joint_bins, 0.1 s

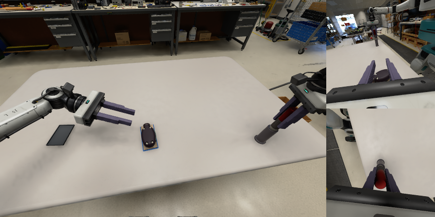R joints 84 75 -81 92 -91 93 -62, 442 -465 144, 0 0 -100, 98 -18 0, 30. L joints 51 58 -61 90 -37 66 -88, 447 126 168, -8 -95 -31, -100 9 0, 40. Torso joints 329. Base. Head 0 47. Camera 149 0 537, 68 0 -73, 0 -100 0

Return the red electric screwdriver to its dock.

128 128 128 128 128 128 128 0 128 128 128 128 128 128 128 80 128 128 128 128 128 128
